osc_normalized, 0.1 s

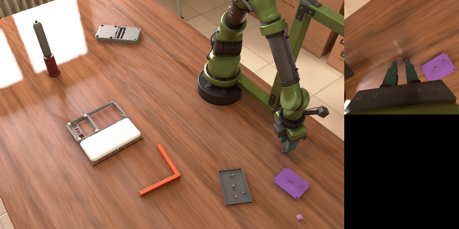R 28 338 53, -19 6 -98, 31 95 0, 24. Camera 687 625 912, -39 -52 -76, -80 59 0

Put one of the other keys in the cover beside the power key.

[-0.010, -0.001, -0.016, 0.000, 0.000, 0.000, 0.49]
